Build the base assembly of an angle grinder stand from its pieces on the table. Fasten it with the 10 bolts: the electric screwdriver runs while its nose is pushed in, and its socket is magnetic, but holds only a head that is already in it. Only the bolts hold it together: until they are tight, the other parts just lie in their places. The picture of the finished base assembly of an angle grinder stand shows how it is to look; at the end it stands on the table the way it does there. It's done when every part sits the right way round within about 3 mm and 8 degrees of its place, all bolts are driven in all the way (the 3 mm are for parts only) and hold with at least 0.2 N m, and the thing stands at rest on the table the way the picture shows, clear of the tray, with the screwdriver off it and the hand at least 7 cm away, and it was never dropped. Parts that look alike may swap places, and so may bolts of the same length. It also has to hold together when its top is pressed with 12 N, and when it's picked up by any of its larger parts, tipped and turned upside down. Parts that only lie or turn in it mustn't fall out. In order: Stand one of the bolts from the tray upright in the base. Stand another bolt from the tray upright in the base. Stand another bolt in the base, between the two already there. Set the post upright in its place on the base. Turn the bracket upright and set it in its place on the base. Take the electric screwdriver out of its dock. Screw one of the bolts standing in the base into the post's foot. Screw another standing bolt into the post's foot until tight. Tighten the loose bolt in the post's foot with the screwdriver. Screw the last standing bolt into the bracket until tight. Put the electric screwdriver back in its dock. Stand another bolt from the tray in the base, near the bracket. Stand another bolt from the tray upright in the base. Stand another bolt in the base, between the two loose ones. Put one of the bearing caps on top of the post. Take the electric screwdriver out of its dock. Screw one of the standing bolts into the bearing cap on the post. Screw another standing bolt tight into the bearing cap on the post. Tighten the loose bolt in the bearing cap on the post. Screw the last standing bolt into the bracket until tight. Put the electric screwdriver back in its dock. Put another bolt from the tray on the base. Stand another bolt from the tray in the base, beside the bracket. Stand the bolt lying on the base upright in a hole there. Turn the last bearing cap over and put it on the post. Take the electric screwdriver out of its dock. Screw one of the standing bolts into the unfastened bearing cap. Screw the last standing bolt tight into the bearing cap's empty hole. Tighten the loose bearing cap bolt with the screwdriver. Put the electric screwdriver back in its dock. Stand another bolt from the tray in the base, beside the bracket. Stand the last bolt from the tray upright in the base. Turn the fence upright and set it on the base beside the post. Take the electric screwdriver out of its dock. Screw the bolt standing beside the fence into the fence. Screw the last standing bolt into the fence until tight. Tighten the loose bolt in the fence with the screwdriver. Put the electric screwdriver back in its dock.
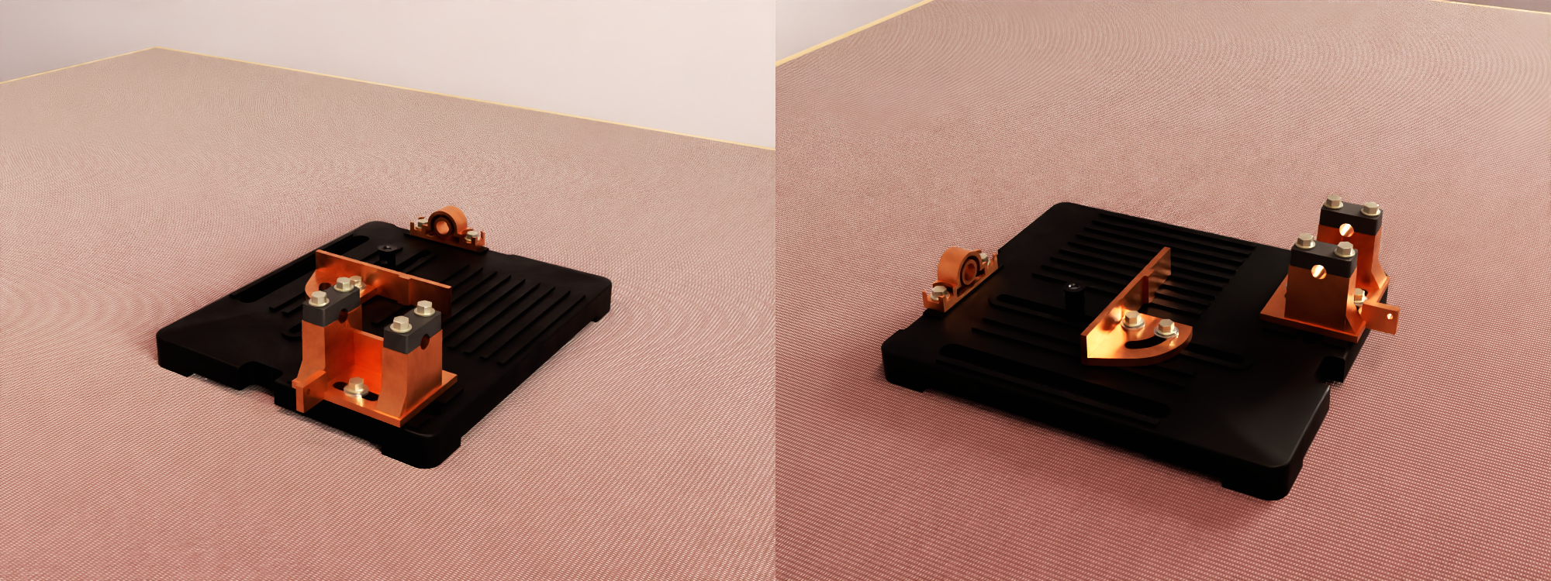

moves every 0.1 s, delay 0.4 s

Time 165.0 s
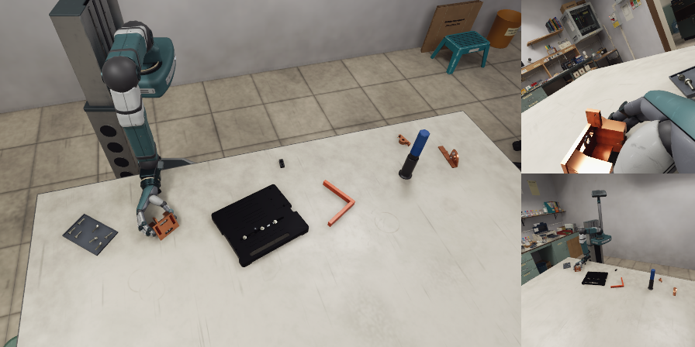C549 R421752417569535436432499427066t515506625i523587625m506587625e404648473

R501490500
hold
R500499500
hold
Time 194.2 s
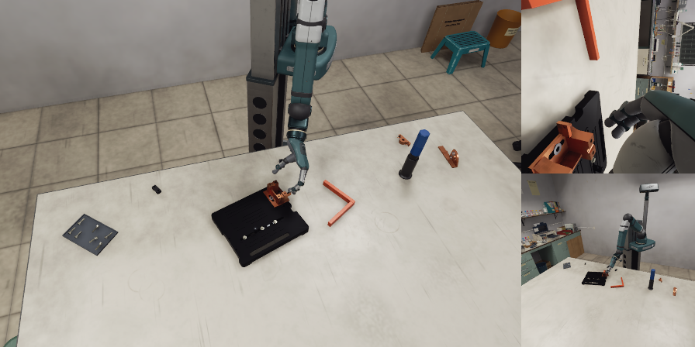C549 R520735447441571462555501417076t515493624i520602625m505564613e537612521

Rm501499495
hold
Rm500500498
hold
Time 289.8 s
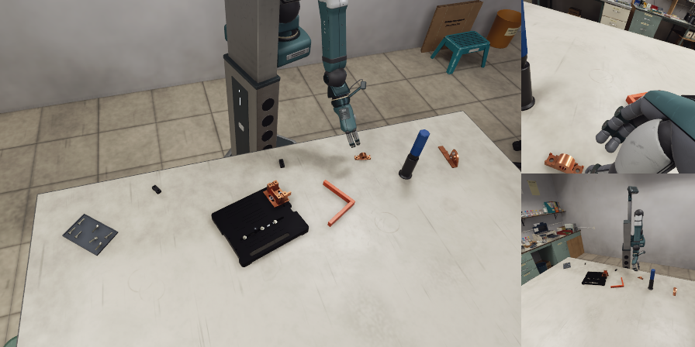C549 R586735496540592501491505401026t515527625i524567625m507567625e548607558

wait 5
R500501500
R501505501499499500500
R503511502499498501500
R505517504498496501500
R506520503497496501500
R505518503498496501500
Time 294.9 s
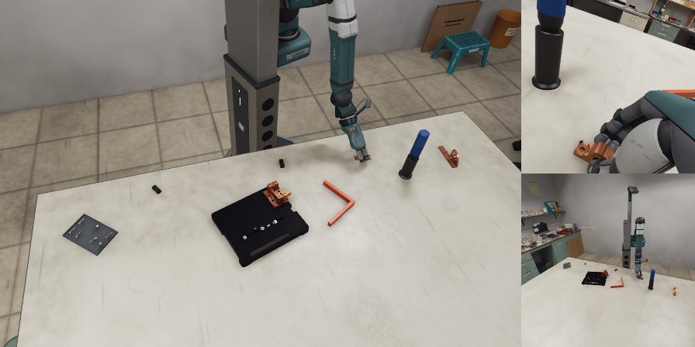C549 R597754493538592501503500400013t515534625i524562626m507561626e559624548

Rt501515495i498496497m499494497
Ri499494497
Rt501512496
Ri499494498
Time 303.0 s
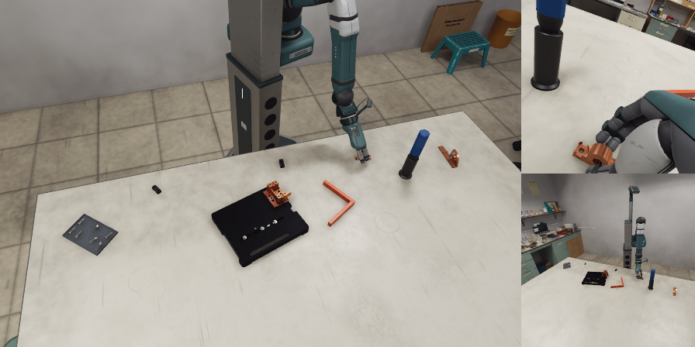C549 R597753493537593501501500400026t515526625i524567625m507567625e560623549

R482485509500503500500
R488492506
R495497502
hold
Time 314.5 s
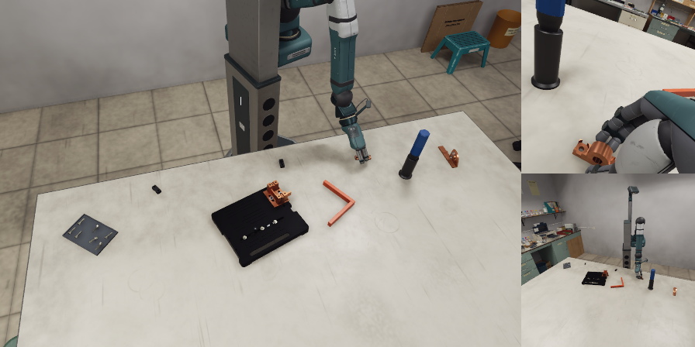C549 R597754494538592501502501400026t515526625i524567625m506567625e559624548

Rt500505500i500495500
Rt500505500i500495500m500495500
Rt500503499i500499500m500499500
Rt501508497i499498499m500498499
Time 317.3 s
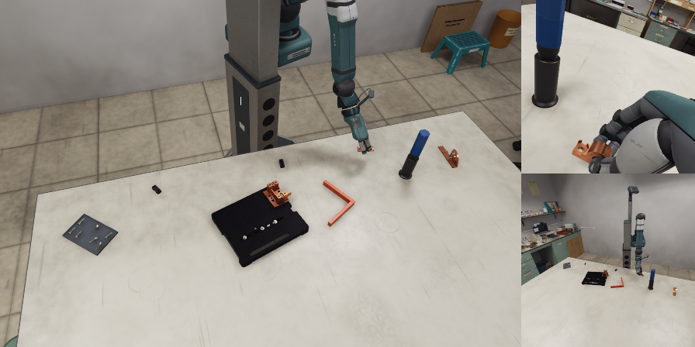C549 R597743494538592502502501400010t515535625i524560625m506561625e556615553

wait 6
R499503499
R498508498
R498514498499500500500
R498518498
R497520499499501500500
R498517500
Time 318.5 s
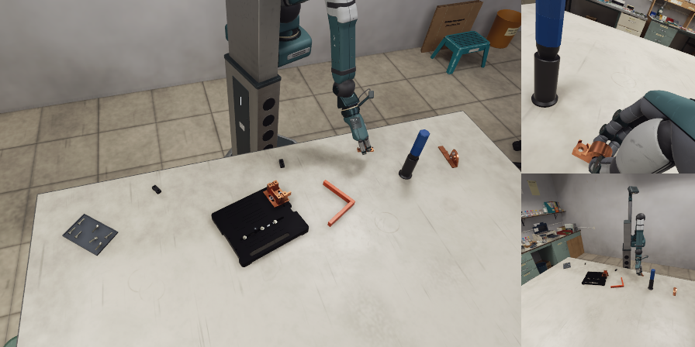C549 R596745493538593501502501400010t515535624i524560625m506561625e556616552

R499512500
R500506500
R500503500t501511497
R500501500500500500500m500494497
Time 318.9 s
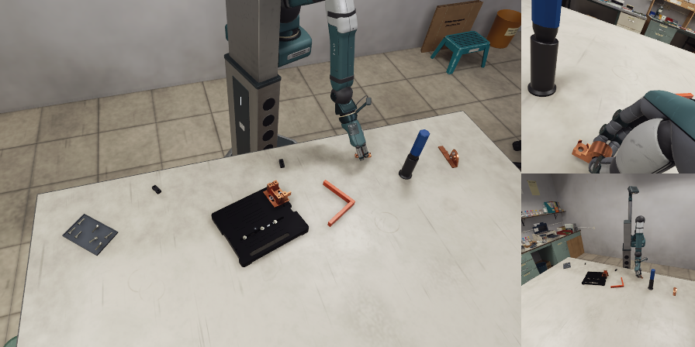C549 R596752493538592500501500400010t515535624i524560625m506561625e558622548

hold
hold
Rt501512496m500495498
hold
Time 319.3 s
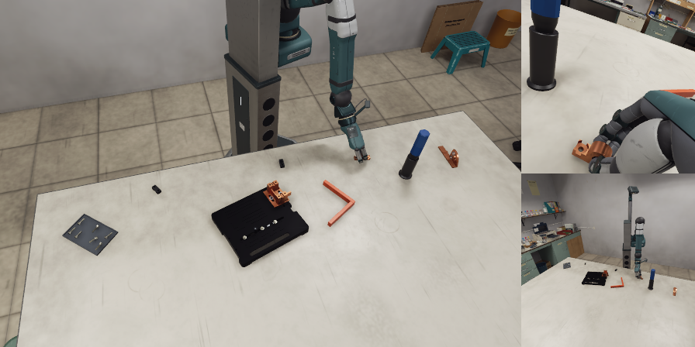C549 R596754493538592500501500400010t515535625i524560625m506561625e558624548

hold
hold
Rt501509497i499495498m500496498
Rt500504499i500498499m500498499
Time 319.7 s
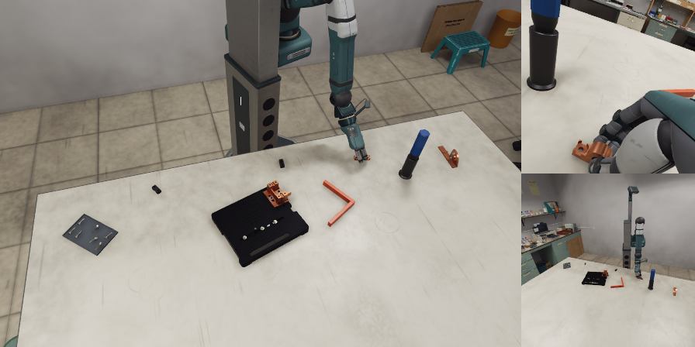C549 R596754493538592500501500400010t515535625i524560625m506560625e558624548

Rt500499500i500501500m500501500
Rt500497500i500503500m500503500
Rt500495500i500505500m500505500
Rt500492500i500507500m500508500
Rt500494499i500505500m500504500
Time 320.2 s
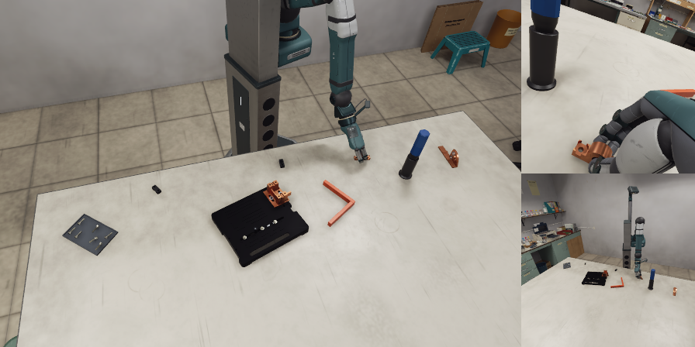C549 R596754493538592500501500400011t515534625i524560625m507561625e558624548

hold
Rt500499500
hold
hold
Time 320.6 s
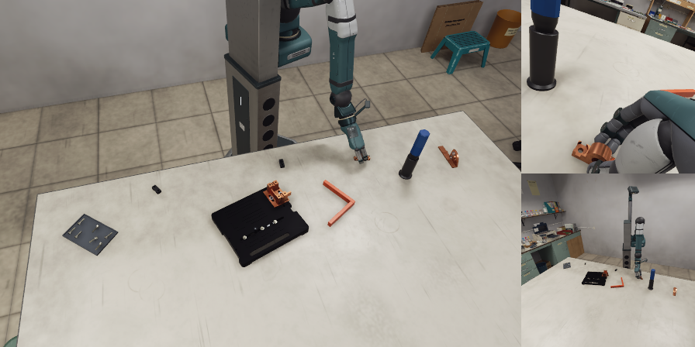C549 R596754493538592500501500400024t515528625i524566625m507567625e558624548

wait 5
R500499500
R498495501
R494489503500501500500
R487482506500502500500
R482480508500503500500
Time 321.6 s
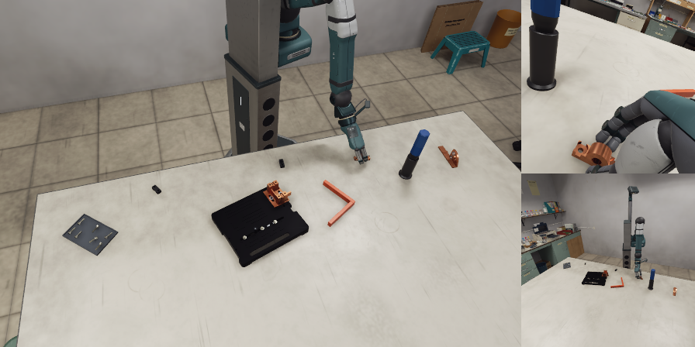C549 R596754493538592500501500400026t515526625i524567625m507567625e558624548

R481483509500503500500
R485489507
R492495503500501500500
R498499501
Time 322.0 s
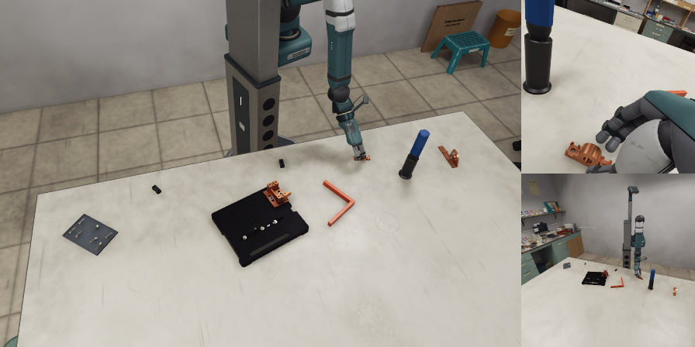C549 R591748495538592499499500400026t515526625i524567625m507567625e555617551

hold
hold
hold
hold
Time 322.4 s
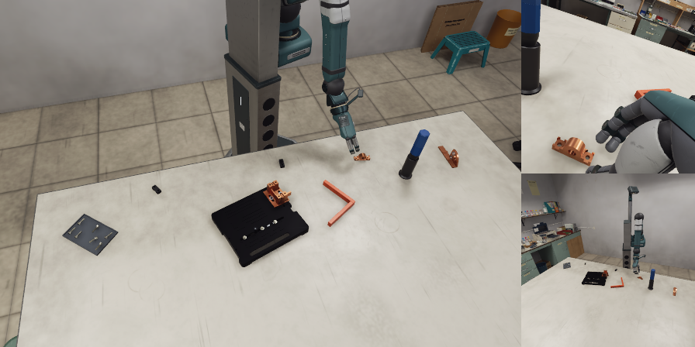C549 R587745497538592498497500400026t515526625i524567625m507567625e553614552

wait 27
B497500500
B491500500
B489500500
hold
hold
hold
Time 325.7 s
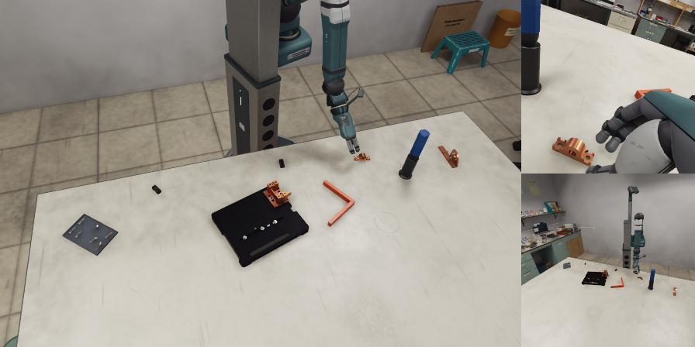C549 R587745496538592498497500400026t515526625i524567625m507567625e551614552

hold
hold
hold
hold
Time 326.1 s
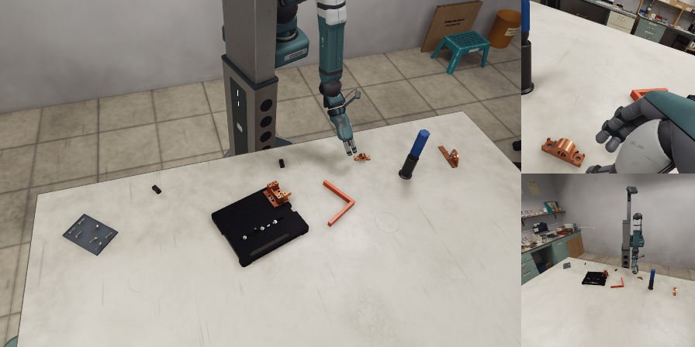C549 R585745495538592498497500400026t515526625i524567625m507567625e550614551

hold
hold
hold
hold
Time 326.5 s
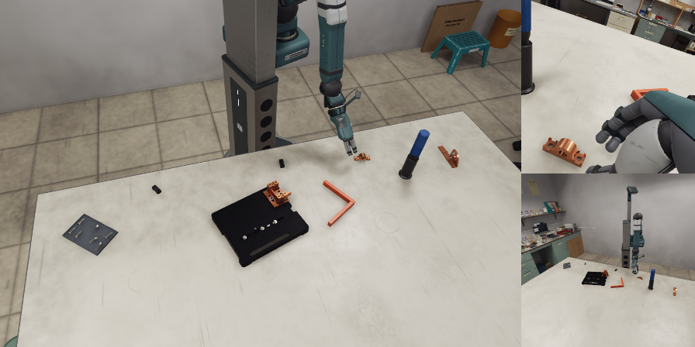C549 R585745495538592498497500400026t515526625i524567625m507567625e550614551

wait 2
R501500500
R502500501
R504499502500499500500
R505499503
R505499502501499500500
R504500502501499501500
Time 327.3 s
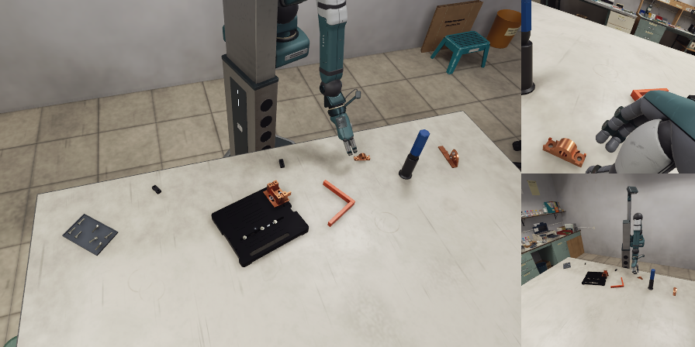C549 R585745495538592498497500400026t515526625i524567625m507567625e550614551

R503499502
hold
R501500501500500500500
hold
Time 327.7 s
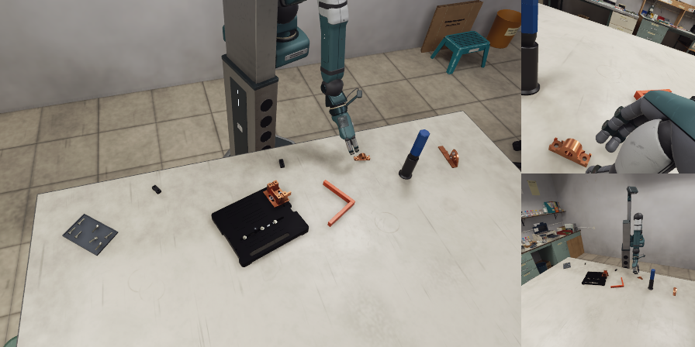C549 R587745496538592500498500400026t515526625i524567625m507567625e551614551

hold
hold
hold
hold
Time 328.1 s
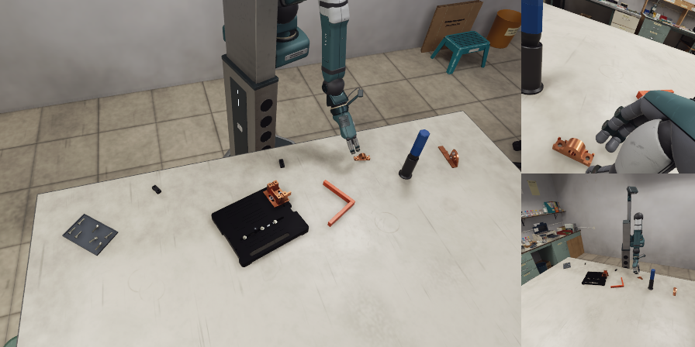C549 R587745497538593500499501400026t515526625i524567625m507567625e551614552

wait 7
R503500498
R508500496500499500500
R514501493500498500500
R518503491500497500500
R516509492
R511515496500498500500
R506518499
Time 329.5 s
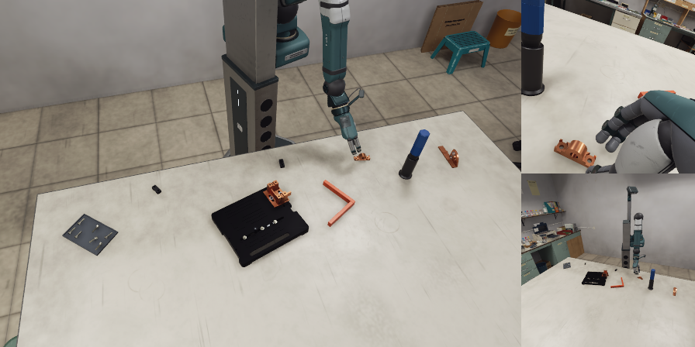C549 R589745495538592501500501400026t515526625i524567625m507567625e552615551

R504517501
R503513501
R501509500
R500504500
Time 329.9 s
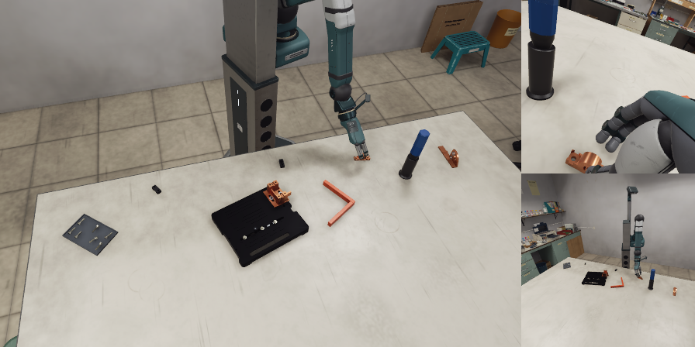C549 R595750493538593502503501400026t515526625i524567625m507567625e556620549

hold
hold
hold
hold
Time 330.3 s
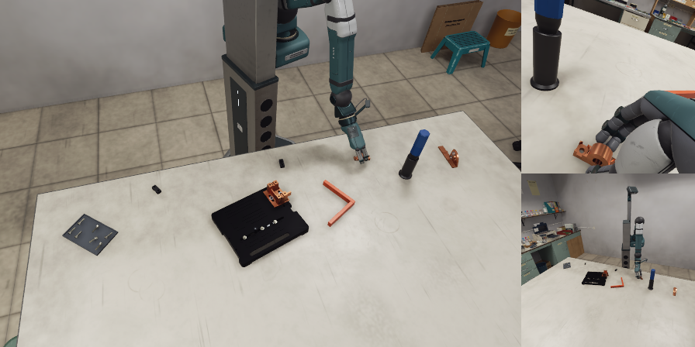C549 R596754493538593502503501400026t515526625i524567625m507567625e557624547

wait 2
Rt500506500i500496500m500496500
hold
Ri500495500m500496500
Rt500505500i500495500m500496500
Rt500505500i500495500m500496500
Rt500505500i500495500m500496500
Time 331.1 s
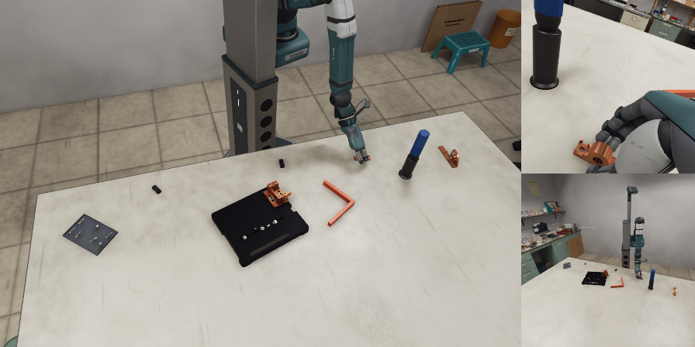C549 R596754493538593502503501400022t515528625i524566625m507566625e557624547

Rt500501499i500499500m499500500
Rt501506498i499498499m500499499
Rt501510496i499496498m500497498
Rt502512496i499494498m500495498
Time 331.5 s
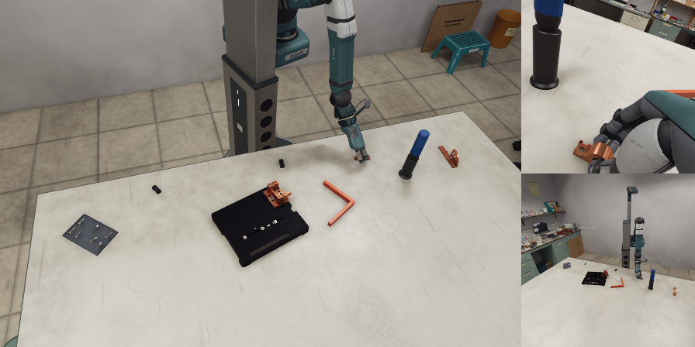C549 R596754493538592502503501400012t515534625i524561626m507561625e557624547

hold
Rt501510497m499495498
hold
hold
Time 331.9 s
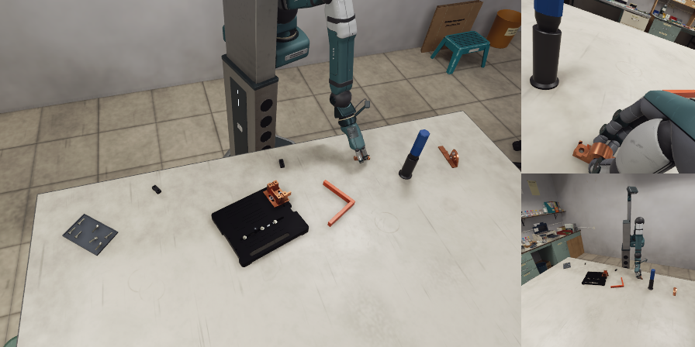C549 R596754493538593502503501400011t515535624i524560625m507561625e557624547

hold
hold
hold
hold
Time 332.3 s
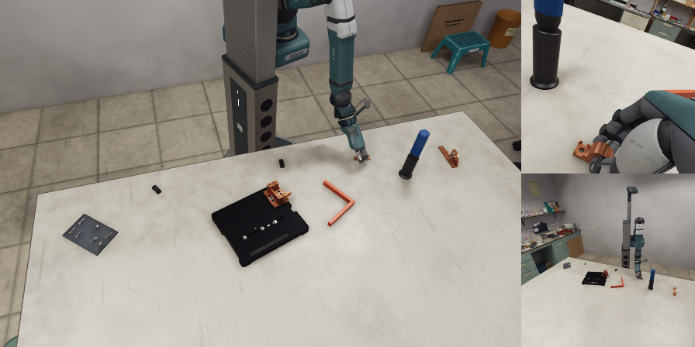C549 R596754493538593502503501400010t515535624i524560625m506561625e557624547

R500497500
R500492500
R500484500
R500476501
R500476501
R500481501
R501489501
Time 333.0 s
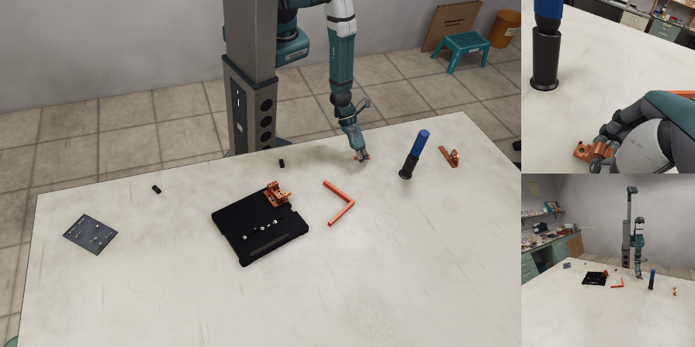C549 R596752493538592502503501400010t515535624i524560625m506561625e556621548

R501495500
Ri498494498
hold
Rm500495498
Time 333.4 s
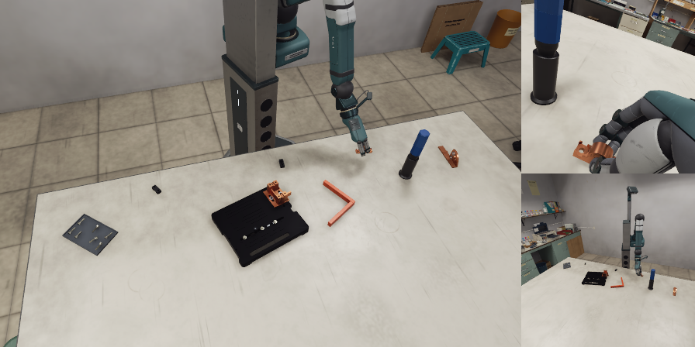C549 R596744493538592502503501400010t515535624i524560625m506561625e554615552

hold
hold
hold
hold
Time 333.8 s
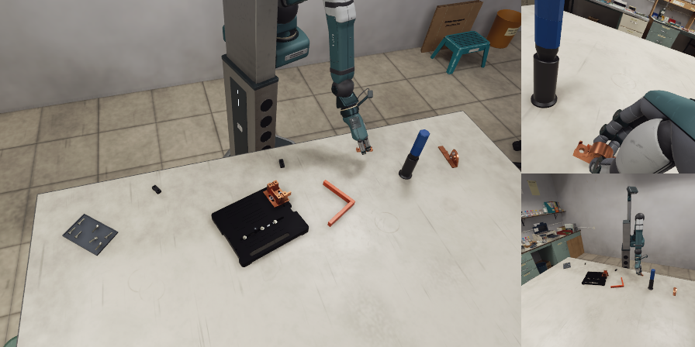C549 R596743493538592502503501400010t515535624i523560625m506561625e554615552

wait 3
Rt501510497
hold
B504500500
B511500500
Rt500509497 B515500500
B511500500
hold
hold
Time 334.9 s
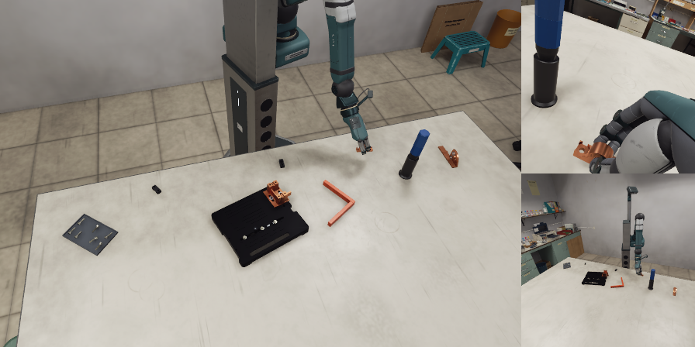C549 R596743494538592502503501400010t515535624i523560625m506561625e556615553

Rt501510497
hold
hold
hold
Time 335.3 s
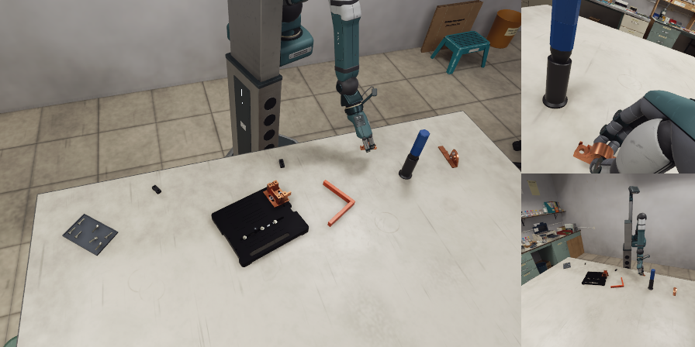C549 R600743496538592502503501400010t514535624i523560625m506561625e558615555

hold
hold
hold
hold
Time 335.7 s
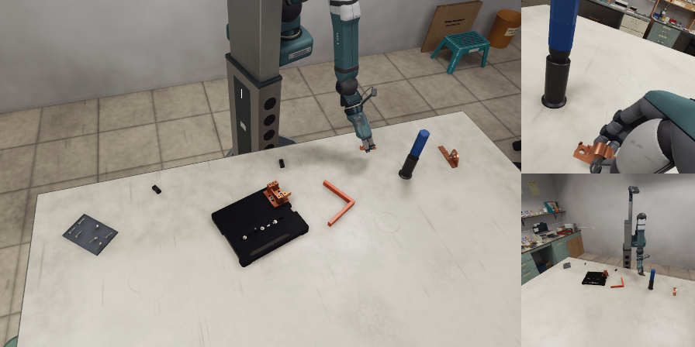C549 R600743496538592502503501400010t514535624i523560625m506561625e558615555

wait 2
Rt502509497m500495498
R498501499500501500500
R496503497500502499500
R494508496500503499500
R493513495501504499500
R493517495501504499500i500494498
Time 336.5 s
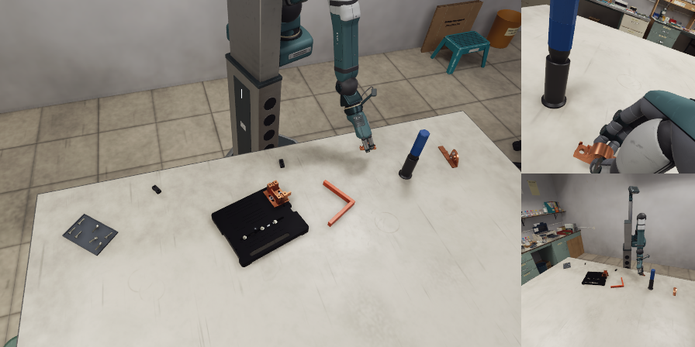C549 R600743496538592502503501400010t514535624i523560625m506561625e558615555

R494519496500503499500
R496517498
R498512499i499495498
R499507499
